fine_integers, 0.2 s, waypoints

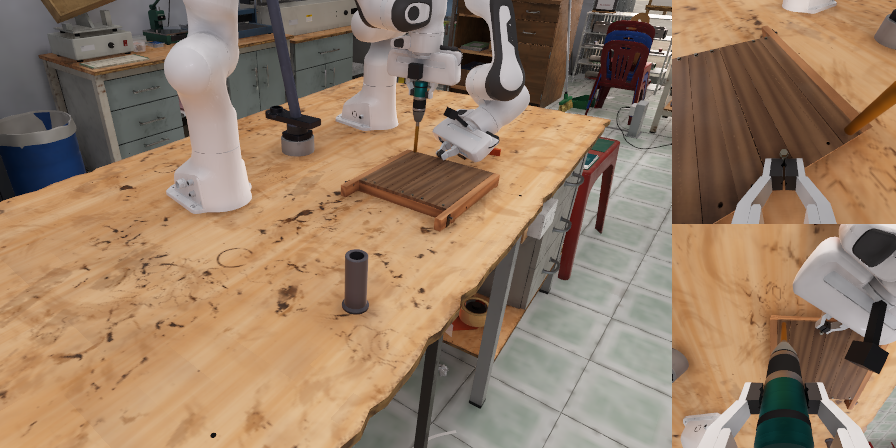R 332 128 204, 0 0 -100, 100 0 0, 35. L 415 128 47, -43 -75 -50, -87 50 0, 2. Camera 935 -1072 560, -51 70 -50, 80 59 0
33217,12781,20417,-22193,-22215,37,3545,41519,12798,4725,10784,-18665,6233,186

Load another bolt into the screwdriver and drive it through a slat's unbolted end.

33296,12662,22768,-22240,-22263,71,29,41440,12737,4475,10785,-18665,6232,284
